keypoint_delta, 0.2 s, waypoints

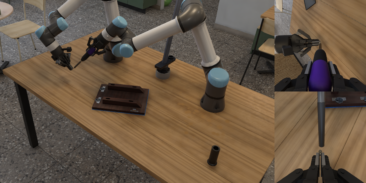R -402 1003 1640, 57 82 -10, -17 0 -98, 2. L -252 871 1613, -66 75 10, 74 66 -13, 32. Camera 1866, 2 59 81, 100 -4 0

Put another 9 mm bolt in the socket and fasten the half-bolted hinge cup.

R505498497498501495500501504 L501500500491492501506505498
